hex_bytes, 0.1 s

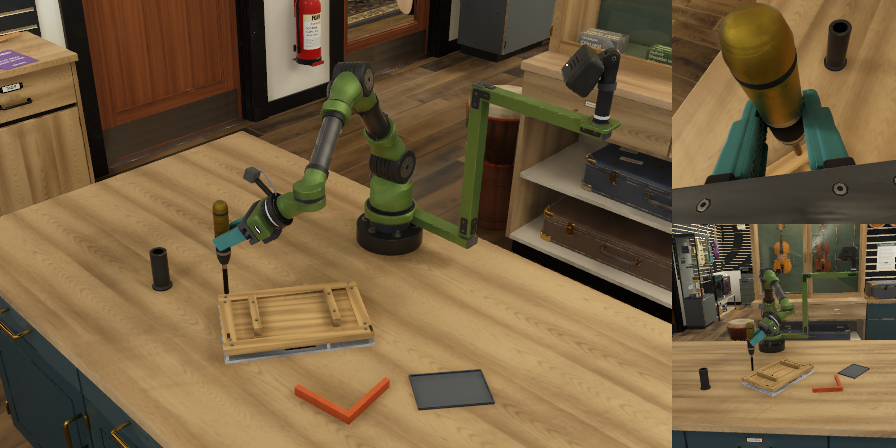R -225 833 1386, -81 56 20, 23 -1 97, 31. Camera 1051, 0 50 87, 100 0 0

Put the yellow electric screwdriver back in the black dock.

8AD87389F7F87FC807C57
